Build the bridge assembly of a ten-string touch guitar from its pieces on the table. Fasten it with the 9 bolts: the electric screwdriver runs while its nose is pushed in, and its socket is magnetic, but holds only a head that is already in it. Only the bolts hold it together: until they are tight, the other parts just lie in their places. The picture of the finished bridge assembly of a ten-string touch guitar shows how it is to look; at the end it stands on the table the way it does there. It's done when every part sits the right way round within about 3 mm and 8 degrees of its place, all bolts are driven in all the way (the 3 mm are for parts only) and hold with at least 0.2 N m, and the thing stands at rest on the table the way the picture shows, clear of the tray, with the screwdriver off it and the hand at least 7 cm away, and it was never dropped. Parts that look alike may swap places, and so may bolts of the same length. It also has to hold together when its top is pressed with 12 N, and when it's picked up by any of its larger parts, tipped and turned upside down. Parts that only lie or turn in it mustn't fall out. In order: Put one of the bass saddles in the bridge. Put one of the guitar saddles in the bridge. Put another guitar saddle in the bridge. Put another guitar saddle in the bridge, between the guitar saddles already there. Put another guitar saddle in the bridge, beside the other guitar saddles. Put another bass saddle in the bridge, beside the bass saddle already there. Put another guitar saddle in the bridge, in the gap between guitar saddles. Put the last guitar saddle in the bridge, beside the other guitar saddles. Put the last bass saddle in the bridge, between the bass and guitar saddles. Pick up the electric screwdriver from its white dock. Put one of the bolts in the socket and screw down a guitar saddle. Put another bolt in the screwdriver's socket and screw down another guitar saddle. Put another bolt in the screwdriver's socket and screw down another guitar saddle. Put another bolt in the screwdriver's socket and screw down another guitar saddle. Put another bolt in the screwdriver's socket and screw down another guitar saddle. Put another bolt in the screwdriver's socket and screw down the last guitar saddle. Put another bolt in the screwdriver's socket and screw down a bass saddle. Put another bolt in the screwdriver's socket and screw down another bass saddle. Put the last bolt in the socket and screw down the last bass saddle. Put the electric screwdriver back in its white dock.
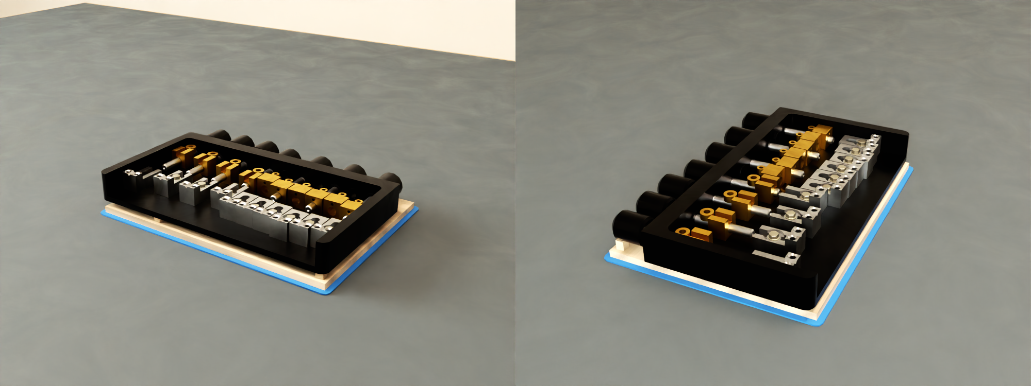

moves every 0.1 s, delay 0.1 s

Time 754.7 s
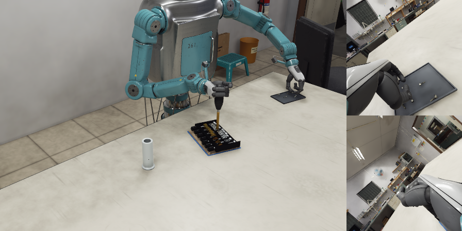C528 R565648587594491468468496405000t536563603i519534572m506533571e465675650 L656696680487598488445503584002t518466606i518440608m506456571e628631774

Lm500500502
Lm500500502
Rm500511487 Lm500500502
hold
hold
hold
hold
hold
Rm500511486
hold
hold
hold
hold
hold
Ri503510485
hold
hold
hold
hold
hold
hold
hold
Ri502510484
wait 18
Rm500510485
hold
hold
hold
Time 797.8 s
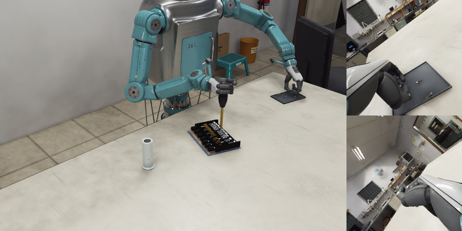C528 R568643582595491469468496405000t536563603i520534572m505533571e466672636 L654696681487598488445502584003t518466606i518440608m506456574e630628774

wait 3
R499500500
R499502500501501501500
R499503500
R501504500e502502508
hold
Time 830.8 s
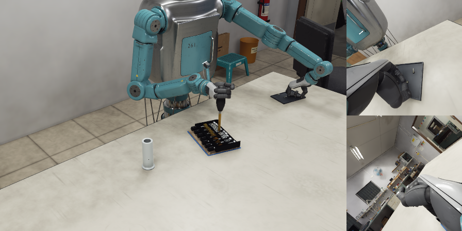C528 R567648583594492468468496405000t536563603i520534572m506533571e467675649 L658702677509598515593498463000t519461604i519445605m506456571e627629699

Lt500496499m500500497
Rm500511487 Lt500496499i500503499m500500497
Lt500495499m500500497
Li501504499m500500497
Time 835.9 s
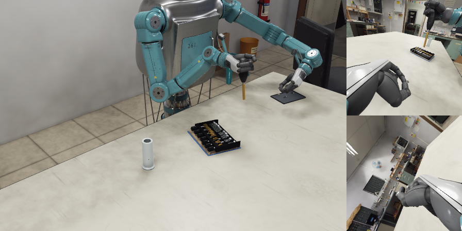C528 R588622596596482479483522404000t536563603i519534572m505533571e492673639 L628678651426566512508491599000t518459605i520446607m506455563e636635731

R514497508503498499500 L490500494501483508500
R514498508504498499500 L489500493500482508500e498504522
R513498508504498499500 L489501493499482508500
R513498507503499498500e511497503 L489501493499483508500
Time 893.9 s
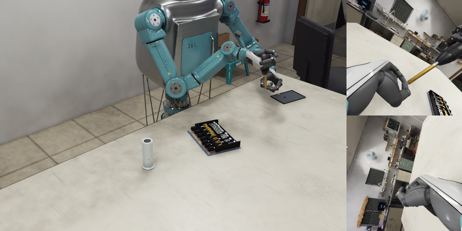C528 R611622611595473487499541409000t536563603i519534572m506533571e509667638 L608669633435528430425488565000t518459605i519447608m507454562e612660755

L501499499503510505500
L501500499503510505500
L501500500503509505500
L500499500503509505500
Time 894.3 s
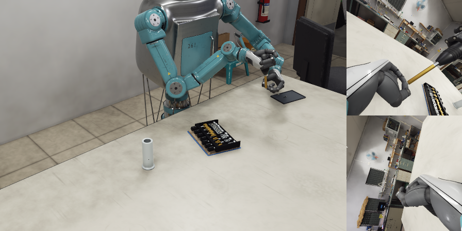C528 R612622611595472486499541409000t536563603i519534572m506533571e509667638 L608669633423526441436480574000t518459605i519447608m507454562e624651752

L500499500503510505500
L500500499502510505500
L500500499502509505500
L500499499503509504500
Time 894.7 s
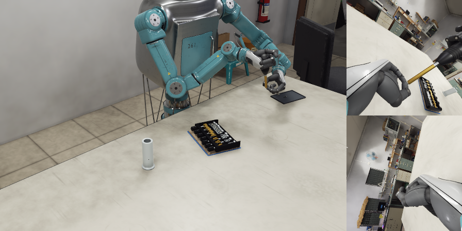C528 R612622611595472486499542409000t536563603i519534572m506533571e509667638 L608669634415523452447474581000t518459605i519447608m507454562e626650748

L500499500502506503500
hold
L500500500500501500500
hold
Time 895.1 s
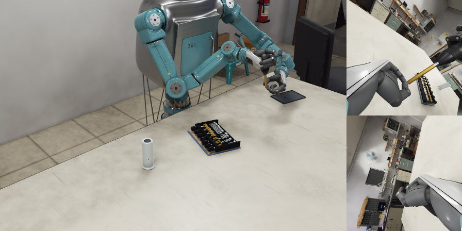C528 R612622611595472486499542409000t536563603i519534572m506533571e509667638 L607669634410520460456470584000t519459605i519447608m507454562e626650745

L500500500500500500500
hold
L500499500
L500499499501503501500
L500500499502507503500
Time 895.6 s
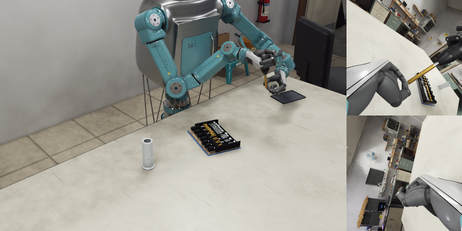C528 R611622611595472486499542409000t536563603i519534572m506533571e509667638 L608669634410520460456470584000t519459605i519447608m507454562e626650745

L500500499503509505500
L500500499503510505500
L500500499502510505500
L500500499502509505500
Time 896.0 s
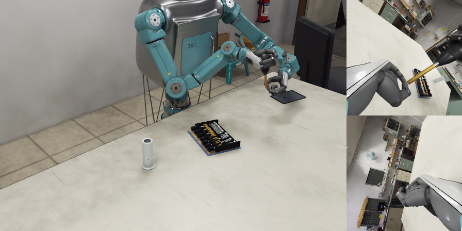C528 R612622611595472486499542409000t536563603i519534572m506533571e509667638 L607669634405516472468464588000t519459605i519447608m507454562e626650739

L500500499503509504500
L500499499503510504500
L500499499503510504500
L499500499502509505500
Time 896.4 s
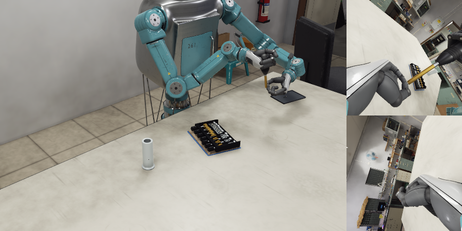C528 R611622611595472486499542409000t536563603i519534572m506533571e510667638 L607668634401510486484459590000t519459605i519447608m507454562e626650731

L499500500502507504500
Rm500511486
hold
Lt501494497
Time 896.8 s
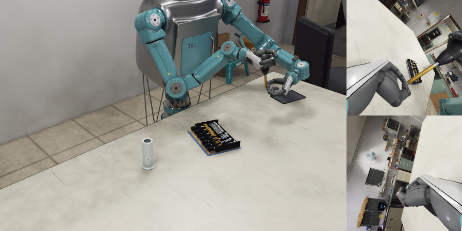C528 R612622611595472486499542409000t536563603i519534572m506533571e509667638 L607668635400505496495456590000t519459605i519447608m507454562e626649725

hold
hold
L500500500500501500500
L500500499501505502500
L500500498502508504500
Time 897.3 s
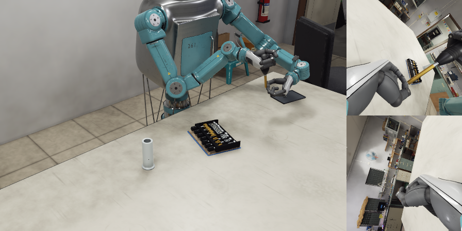C528 R611622611595472486499542409000t536563603i519534572m505533571e509667638 L607668635400504498496456590000t519459605i519447608m507454562e626648724

L500500499503509505500
L500500500503510504500
L500501499503510504500
L499501499502508504500
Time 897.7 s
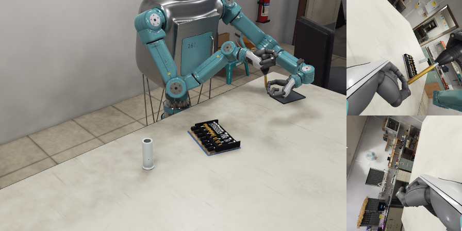C528 R612622611595472486499542409000t536563603i519534572m505533571e509667638 L607668635401497512511453587000t519459605i519447608m507454562e625646714

L499500500
hold
hold
hold
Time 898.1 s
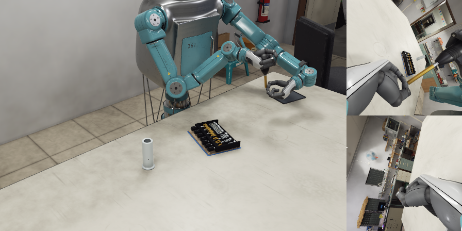C528 R611622611595472486499542409000t536563603i519534572m505533571e509667638 L607668635402494517517452586000t519459605i519447608m507454562e624644708

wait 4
L500499500
L500500500
L500501500
hold
L500501500
hold
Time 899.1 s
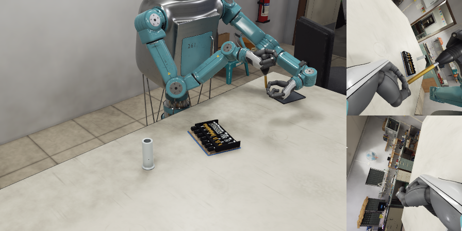C528 R611622611595472486499542409000t536563603i519534572m505533571e509667638 L607668635402494516517452586000t519459605i519447608m507454562e624644708

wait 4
L500500501
L500501501
L501502502
L501504502
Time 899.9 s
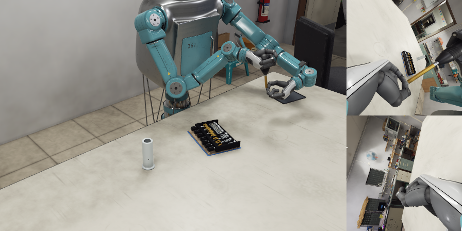C528 R612622611595472486499542409000t536563603i519534572m505533571e509667638 L607669635402494516517452586000t519459605i519447608m507454562e623644708

L501505503
L501506503
L502504502
hold
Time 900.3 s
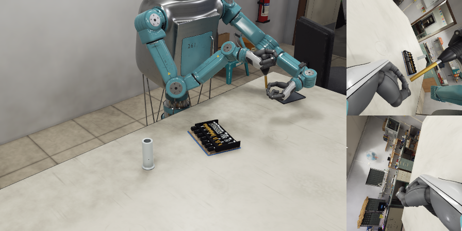C528 R611622611595472486499542409000t536563603i519534572m505533571e509667638 L608671636402494516517452586000t519459605i519447608m507454562e623644708

L500500500500501500500
hold
hold
hold
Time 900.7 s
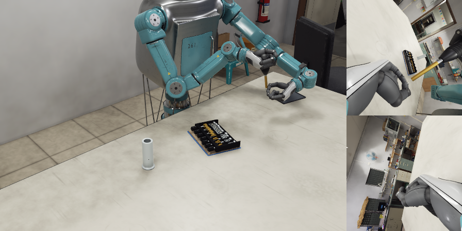C528 R611622611595472486499542409000t536563603i519534572m505533571e509667638 L608671636402494517518452586000t519459605i519447608m507454562e623644707

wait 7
L500501501
L501503502
L503506505499499499500
L508507510497499494500
L514507515495498490500
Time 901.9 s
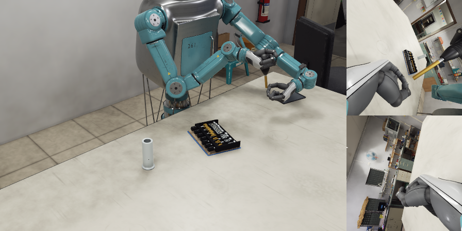C528 R611622611595472486499542409000t536563603i519534572m505533571e509667638 L609673637402495517517452586000t519459605i519447608m507454562e623644708

L518504519494498486500
L520501520493498484500
L520500521493497484500e514495535
L519501521493497484500
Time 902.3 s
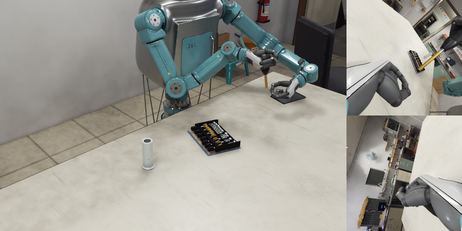C528 R612622611595472486499542409000t536563603i519534572m505533571e509667638 L616675644402515514506458590000t519459605i519447608m507454562e628645719

Ri503510484 L520501521494497484500
L520501520494498483500
L519500520495498483500
L518501521495497483500i502507495
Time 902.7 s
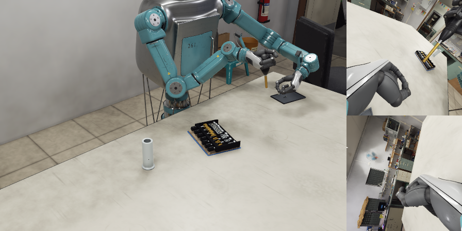C528 R612622611595472486499542409000t536563603i520534572m505533571e509667638 L625677653408539507493467594000t519459605i519447608m507454562e632642734

L518502521495497483500
L517504520496497483500t501493497
L517505520497497483500i499507495
Ri502510484 L517507520497498483500t499494497i498505497
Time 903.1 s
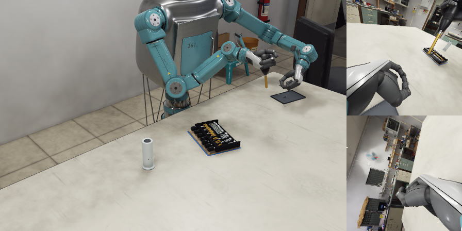C528 R612622611595472486499542409000t536563603i520534572m505533571e509667638 L633679661421562500481477595000t519458605i522449607m507454562e633639748

L517507518497498483500t500494497i499506497
L498499498500500502500
hold
Lt501493497i501507496
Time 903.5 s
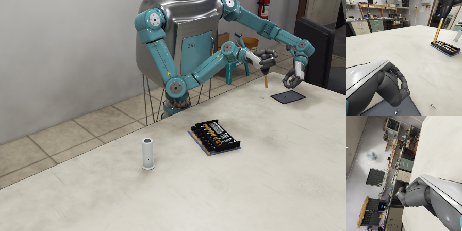C528 R611621611595472486499541409000t536563603i520534572m505533571e509667638 L638681666432573496476483595000t518458605i520449607m507454562e633636755

hold
Rm501511486 Lt501493496
hold
hold
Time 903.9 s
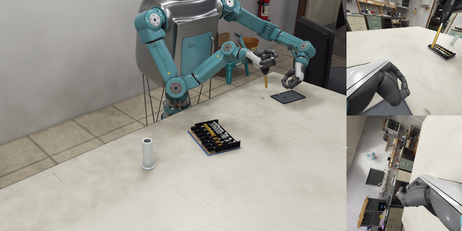C528 R611622611595472486499542409000t536563603i520534572m506533571e509667638 L637680665429570497477481595000t517457606i519448608m507454562e633637753

L501500501500500499500
L503500503500500497500
L509503509499499492500
Rm500511486 L514507515498498486500
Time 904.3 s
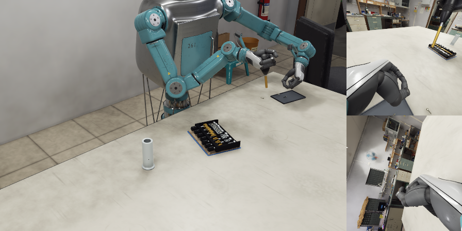C528 R612622611595472486499542409000t536563603i520534572m506533571e509667638 L638680665430571497477481595000t517457606i519448608m507454562e633637754

L516510519498497483500
L515512518498497482500
L513515517499497482500
L512517515500497482500
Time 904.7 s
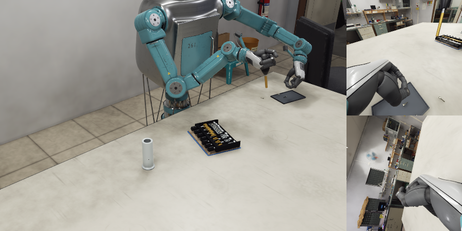C528 R611622611595472486499542409000t536563603i520534572m506533571e509667638 L645685672448585492470490595000t517457606i519448608m507454562e632633763

L511519514500497482500
L510521512500498482500
L508520509500498485500
L506518506501498488500
